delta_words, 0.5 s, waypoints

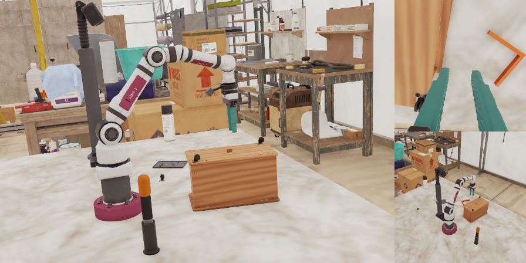R 106 378 1647, 2 100 0, -23 1 97, 30. Camera 608, -2 22 97, 100 8 0

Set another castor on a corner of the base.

R left 130 down 39 away 57 ccw 26 tipleft 1 open 3
